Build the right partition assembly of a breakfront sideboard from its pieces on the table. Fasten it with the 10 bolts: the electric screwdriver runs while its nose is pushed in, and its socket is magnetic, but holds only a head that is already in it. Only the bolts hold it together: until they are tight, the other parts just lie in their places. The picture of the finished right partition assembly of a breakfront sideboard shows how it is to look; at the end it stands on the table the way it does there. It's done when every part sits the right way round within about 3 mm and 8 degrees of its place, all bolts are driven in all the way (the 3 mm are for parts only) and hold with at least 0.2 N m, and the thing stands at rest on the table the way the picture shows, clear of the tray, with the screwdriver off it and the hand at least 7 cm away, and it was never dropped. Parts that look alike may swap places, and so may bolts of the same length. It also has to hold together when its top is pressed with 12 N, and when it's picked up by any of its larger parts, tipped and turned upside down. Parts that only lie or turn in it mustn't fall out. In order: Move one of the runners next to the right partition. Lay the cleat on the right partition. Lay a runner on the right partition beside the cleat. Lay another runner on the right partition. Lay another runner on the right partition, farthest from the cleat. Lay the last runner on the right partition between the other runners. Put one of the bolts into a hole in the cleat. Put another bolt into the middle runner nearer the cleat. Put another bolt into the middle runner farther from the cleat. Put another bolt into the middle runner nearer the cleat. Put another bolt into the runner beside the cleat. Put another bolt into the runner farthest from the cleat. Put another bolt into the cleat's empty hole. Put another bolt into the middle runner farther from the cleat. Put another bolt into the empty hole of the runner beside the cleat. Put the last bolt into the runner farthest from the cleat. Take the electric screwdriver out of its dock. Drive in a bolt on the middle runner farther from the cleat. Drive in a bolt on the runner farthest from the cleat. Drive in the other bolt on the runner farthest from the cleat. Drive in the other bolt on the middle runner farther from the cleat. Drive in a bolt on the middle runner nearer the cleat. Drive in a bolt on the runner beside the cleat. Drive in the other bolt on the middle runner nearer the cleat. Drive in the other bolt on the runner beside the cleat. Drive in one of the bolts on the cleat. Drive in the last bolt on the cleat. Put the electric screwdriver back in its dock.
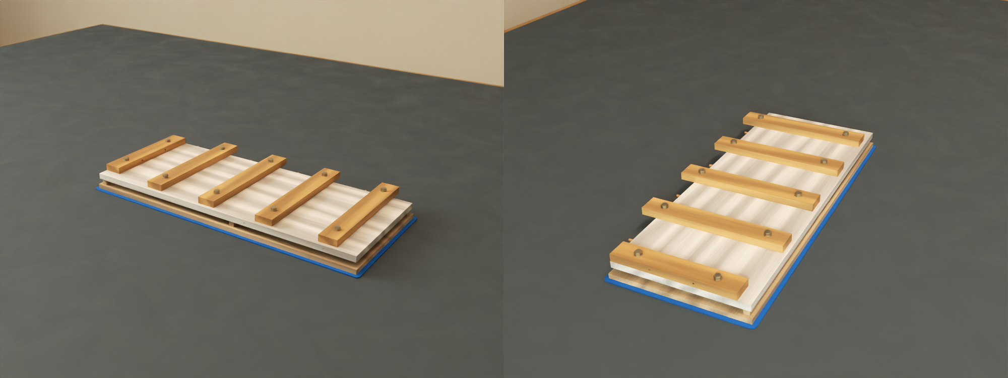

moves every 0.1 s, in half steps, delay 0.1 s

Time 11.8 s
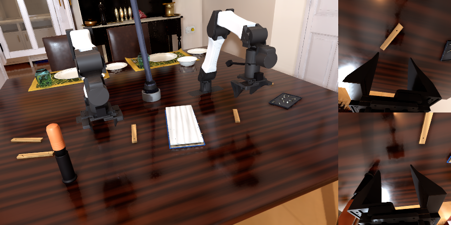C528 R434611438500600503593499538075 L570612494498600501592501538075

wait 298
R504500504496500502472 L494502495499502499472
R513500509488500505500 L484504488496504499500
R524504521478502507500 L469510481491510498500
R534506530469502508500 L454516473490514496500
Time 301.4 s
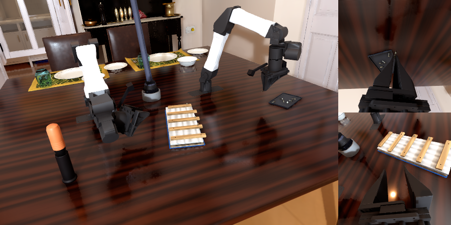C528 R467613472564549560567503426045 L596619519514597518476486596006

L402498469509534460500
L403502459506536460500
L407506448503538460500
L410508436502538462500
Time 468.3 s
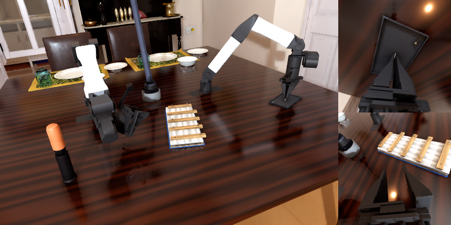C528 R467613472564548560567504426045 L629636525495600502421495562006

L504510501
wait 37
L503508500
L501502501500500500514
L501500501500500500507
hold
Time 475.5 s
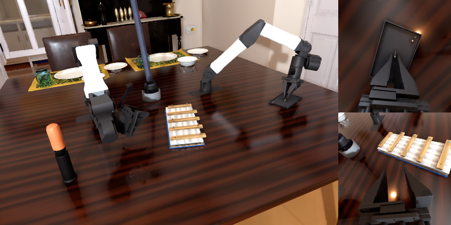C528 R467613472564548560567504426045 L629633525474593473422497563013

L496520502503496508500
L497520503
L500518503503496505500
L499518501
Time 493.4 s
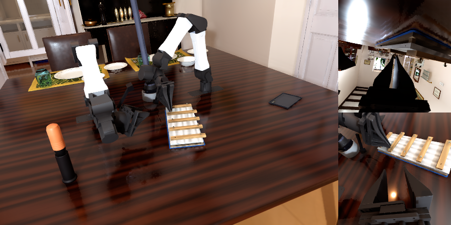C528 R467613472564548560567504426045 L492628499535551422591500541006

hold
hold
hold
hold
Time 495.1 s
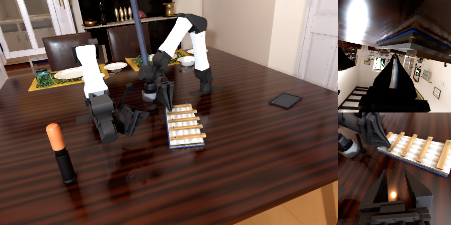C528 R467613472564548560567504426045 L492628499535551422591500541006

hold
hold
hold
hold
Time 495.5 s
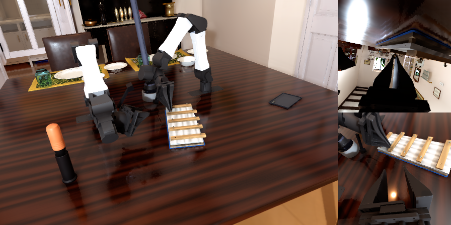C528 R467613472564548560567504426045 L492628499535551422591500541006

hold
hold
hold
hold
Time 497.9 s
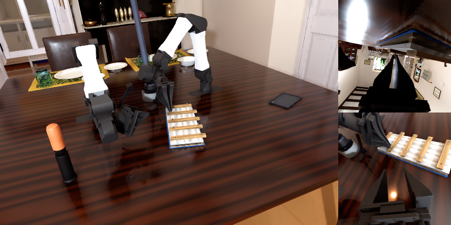C528 R467613472564548560567504426045 L492628499536551422591500541006

L501508501501498499508
L501508501501500499500
L495488503501502501500
L492466503500502503500
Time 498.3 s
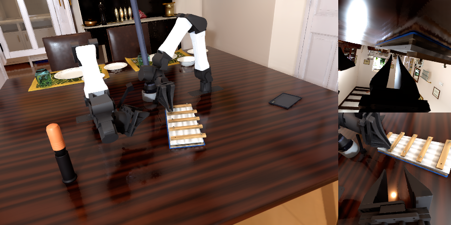C528 R467613472564548560567504426045 L492629499536551422591500542014

L507448498500500503500
L525442493501496501500
L555456495505490497500
L585478500512484492500
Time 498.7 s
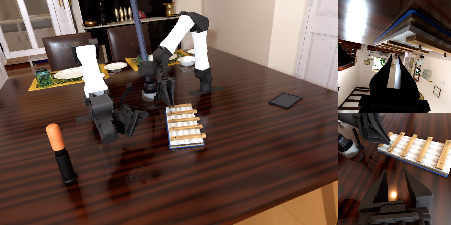C528 R467613472564548560567504426045 L496621499538552423590498543014

L605492508515480489500
L619498517518478489503
L622502525519476490500
L622504531521476492500
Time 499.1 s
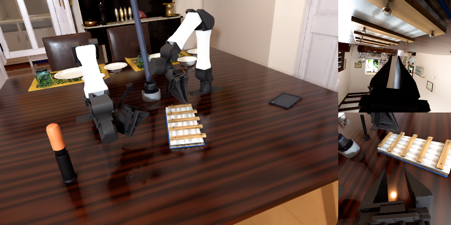C528 R467613472564548560567504426045 L516619499552555434582488555017

L618508535519472493496
L617508537520470496500
L615510532517466502500
L617510528513462506500
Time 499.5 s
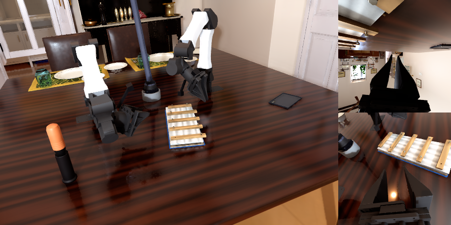C528 R467613472564548560567504426045 L539620504566559453569478569013

L616514520509458511500
L614516510505456512500
L615518506499454513500
L615518506497456513500
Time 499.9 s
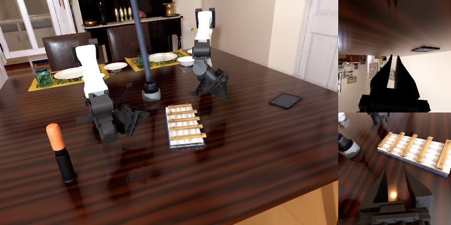C528 R467613472564548560567504426045 L562623507573565477547478586013

L615514503492460512500
L616510504489462512500
L618510508488462508500
L616510514488464505500
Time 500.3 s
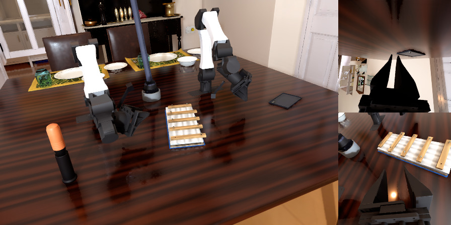C528 R467613472564548560567504426045 L585626510572569495522485596013

L612510521488468505500
L607508530488470505500
L596508534489474504500
L583510533492478501500
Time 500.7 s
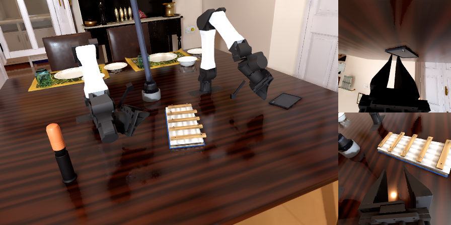C528 R467613472564548560567504426045 L606627516570571506499492600013

L566520531494484500500
L547530528496488502500
L528536520496492502500
L512536511
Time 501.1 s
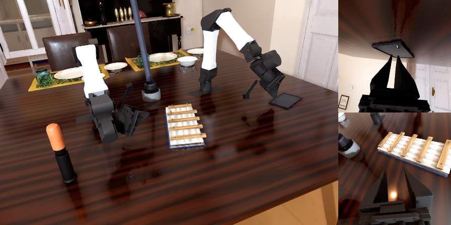C528 R467613472564548560567504426045 L617631522569571512488496599013

L502532507
hold
L496514504
hold
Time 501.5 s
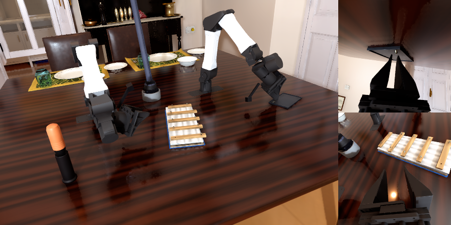C528 R467613472564548560567504426045 L618634523569571512486497599013

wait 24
L499510501
L503512503501500501500
L503516503
L503518503503498503500
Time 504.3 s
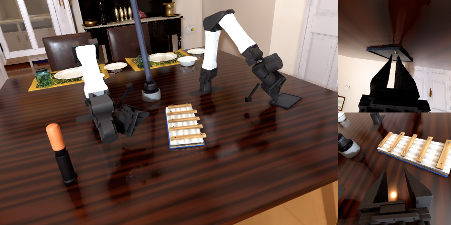C528 R467613472564548560567504426045 L618635523569571512486496599013

L502518504
L500514506503500503500
L500514506
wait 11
L498516506502500504487
hold
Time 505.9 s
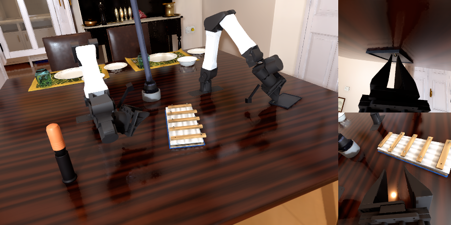C528 R467613472564548560567504426045 L618636523569572513486496599013

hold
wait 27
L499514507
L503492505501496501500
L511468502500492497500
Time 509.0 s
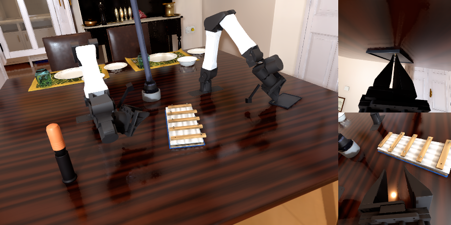C528 R467613472564548560567504426045 L618635523568572513486496599005

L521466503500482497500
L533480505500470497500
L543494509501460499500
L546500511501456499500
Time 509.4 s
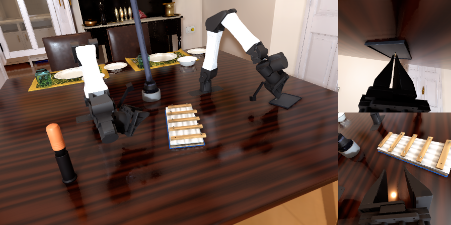C528 R467613472564548560567504426045 L623632524566572524470496595005

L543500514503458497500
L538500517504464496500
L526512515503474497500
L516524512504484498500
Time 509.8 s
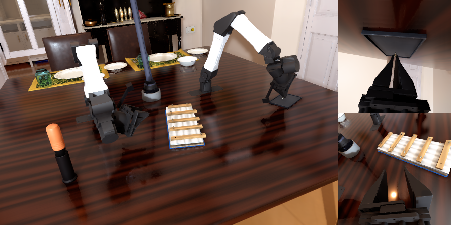C528 R467613472564548560567504426045 L630632525560570539449497586006

L508524509
hold
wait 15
L506506502
L506508502500498500500
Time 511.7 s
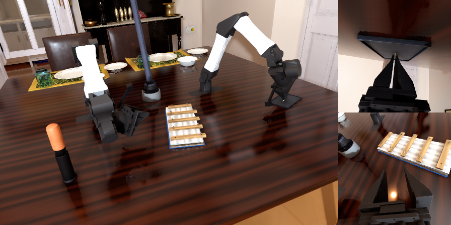C528 R467613472564548560567504426045 L630635526558570541447495584005

L507508504
L507508501499496499500
hold
L506508500
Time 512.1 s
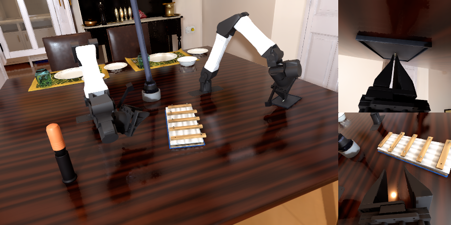C528 R467613472564548560567504426045 L630635526558570541446496584005

hold
R501500499
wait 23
L503504500
L501500499500500500515
L500498500500500500508
hold
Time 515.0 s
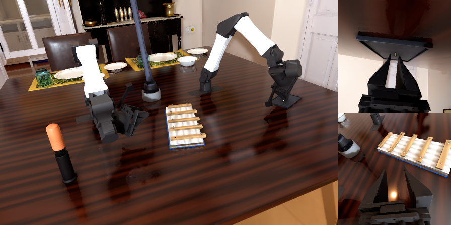C528 R467613472564548560567504426045 L630635526558570541446496584018

hold
L501498501
L501486499499500499500
L499466492498500496500
L498456490500506500500
L495454490505516507500
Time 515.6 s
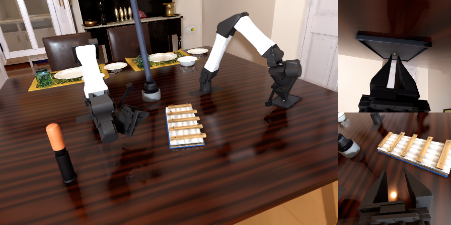C528 R467613472564548560567504426045 L630633526558570541446495584013

L488470492512526516500
L483492495520534526500
L480502498525538530500
L482506500528544532500
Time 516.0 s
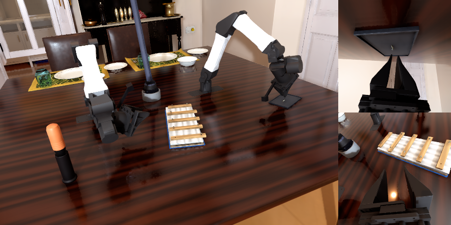C528 R467613472564548560567504426045 L627630526556573539463480591013

L480508501529546534500
L480508504529548536500
L482506505529548536500
L485502502529550536500
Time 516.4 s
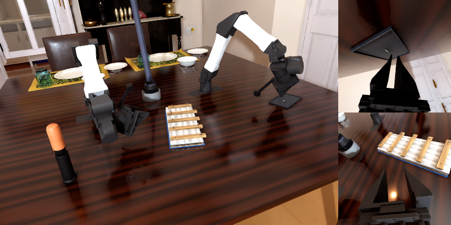C528 R467613472564548560567504426045 L624630528552577537497458591013

L489500501528550535500
L492498501526550534500
L493498502525550532500
L492498501525552532500
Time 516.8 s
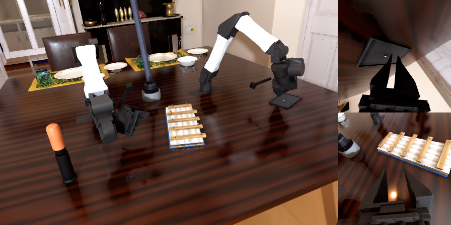C528 R467613472564548560567504426045 L623629529547581536536445576013

L494500498525552535500
L498500496523552534500
L500500494523552534500
L500498494523552534500
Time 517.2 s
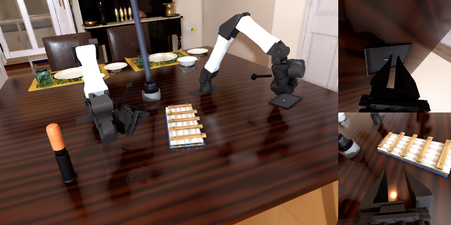C528 R467613472564548560567504426045 L622628530541584535569446548013

L502500491521552534500
L504500490519552533500
L503502487519554533500
L505504486519554533500
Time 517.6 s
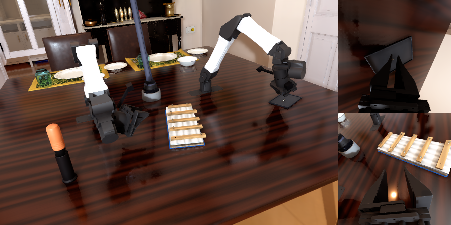C528 R467613472564548560567504426045 L623627529535587534590459513013

L505506483519556533500
L505506483516556533500
L503506481516554533500
L503508479515552532500
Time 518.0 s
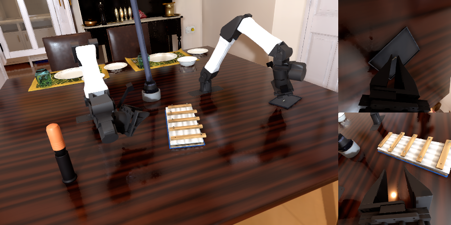C528 R467613472564548560567504426045 L625627527529590533594479475013

L501512477513546528500
L500514479512542526500
L499520483510536522500
L498530485507530519500
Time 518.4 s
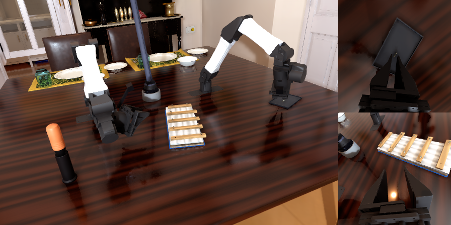C528 R467613472564548560567504426045 L626628524524591533584497446013

L495538490505522515500
L494542495
L491536498
hold
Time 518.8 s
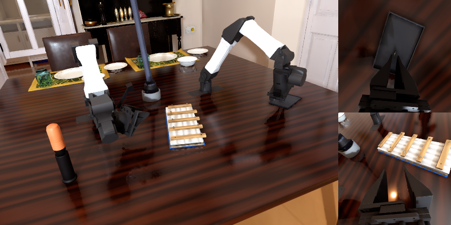C528 R467613472564548560567504426045 L626633523522592532578504437013

hold
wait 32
L497516497
L501516499501502501500
L503516500503500500500
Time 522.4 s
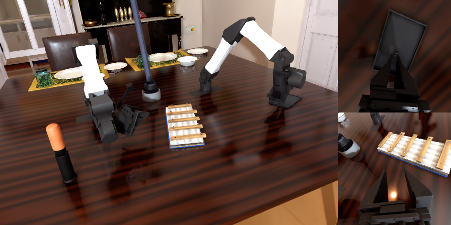C528 R467613472564548560567504426045 L626634523522592533578504437013

L503518500506500500500
L501520499
L503516500501500501500
L501514499
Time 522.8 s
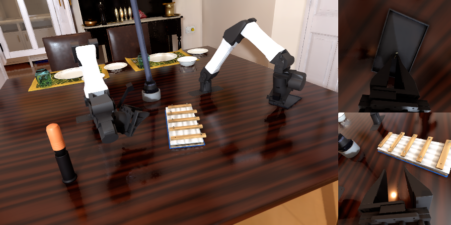C528 R467613472564548560567504426045 L626635523522591535578505437013

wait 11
L500514497500500500487
hold
hold
hold
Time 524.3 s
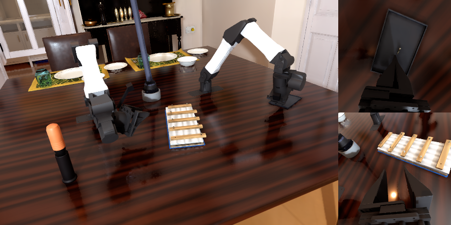C528 R467613472564548560567504426045 L626635523523591534578504437000

L499516499500500503500
hold
hold
hold
L499514499
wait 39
L499514499500500503514
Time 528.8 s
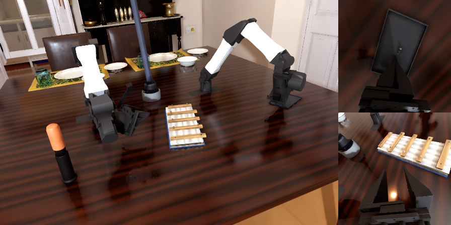C528 R467613472564548560567504426045 L626635523522591534578505437000

L499514499500500503510
hold
hold
hold
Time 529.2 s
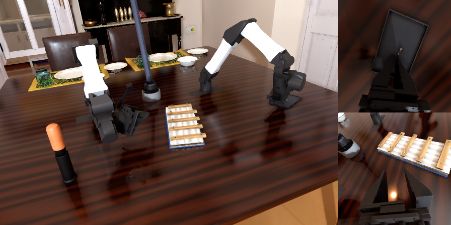C528 R467613472564548560567504426045 L626635523522591535578505437010

L499496492497502500500
L499472486494504500500
L502458491490510502500
L505452497485520505500
L503466500482528505500
L500492503483530507503
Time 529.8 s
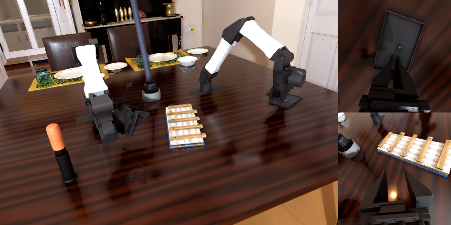C528 R467613472564548560567504426045 L626630523522593529571505430010

L496520504489522509500
L496538504498512509500
L496534504500504506500
hold
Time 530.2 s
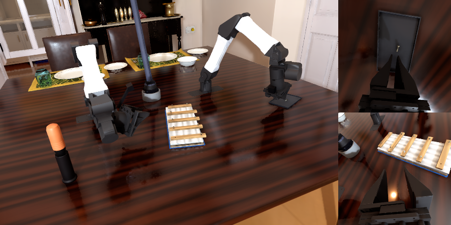C528 R467613472564548560567504426045 L626633523521595521562504421013

hold
L497516503
hold
hold
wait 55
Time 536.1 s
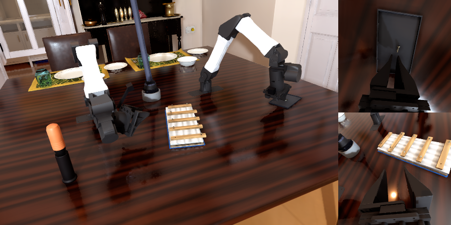C528 R467613472564548560567504426045 L626634523521595521562504422013

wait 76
L499500499
L498476490497502500500
L502458491494496498500
L507454498488482495500
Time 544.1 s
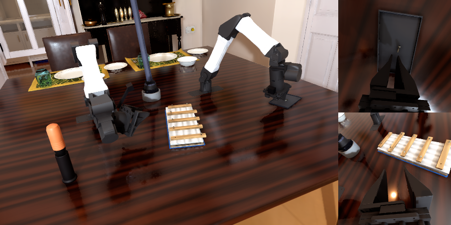C528 R467613472564548560567504426045 L626632523521595522562505422013

L507464504484468494500
L508484509483454495500
L506498511481446497500
L506504511480440498500
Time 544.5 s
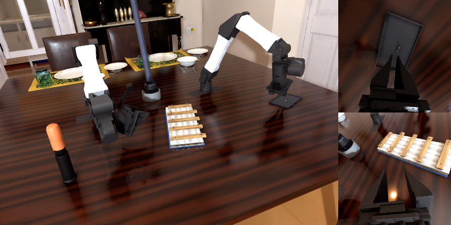C528 R467613472564548560567504426045 L627628525519597518581495441013

L502512510482436500500
L501514508483434501500
L498514506483436501500
L499510504480436501500
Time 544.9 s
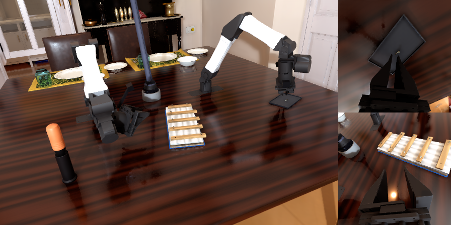C528 R467613472564548560567504426045 L627629526515598512598488482013

L499508501482436503500
L500506500483434504500
L499508499483434504500
L499508499485434505500
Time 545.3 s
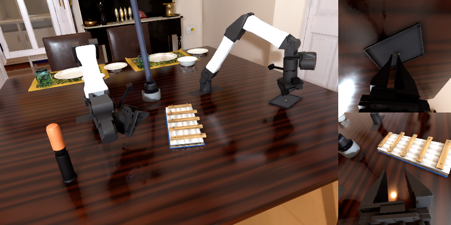C528 R467613472564548560567504426045 L627630526511599505596488526013

L497508497486434507500
L498508496488434508500
L497508497488434511500
L497506497489434512500
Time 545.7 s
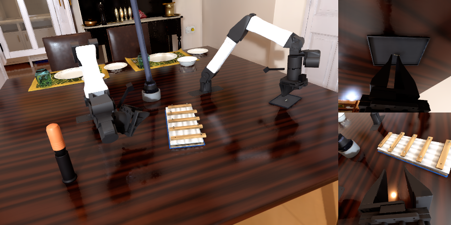C528 R467613472564548560567504426045 L627630525506600500575495566013

L497504497489434512500
L500504497490434515500
L500504497491434516500
L501504499493434517500
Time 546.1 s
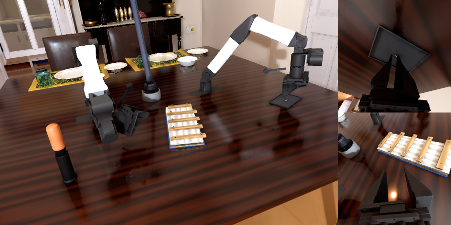C528 R467613472564548560567504426045 L627630525500600495540505592013

L501502499494436519500
L503502500496434520500
L504500498497434521500
L506500500497436521500
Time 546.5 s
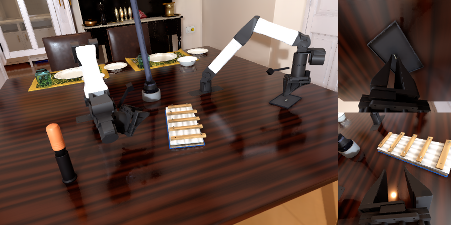C528 R467613472564548560567504426045 L627630525492599490496509599013

L508498499497436521500
L510498501499438523500
L511500502500442521500
L511502502501448520500
